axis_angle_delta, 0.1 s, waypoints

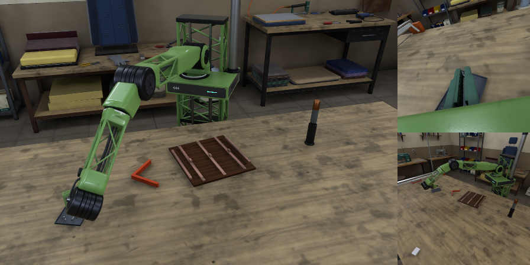R 979 -155 78, -65 -64 -41, -71 71 0, 6. Base. Camera 1762 569 874, -82 -26 -50, -30 95 -1

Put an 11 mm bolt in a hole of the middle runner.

position: 0.0 0.1 0.0; rotation: -0.94 0.21 -0.27 0.3; gripper: 0.0
base: -1.6 2.6 -0.9
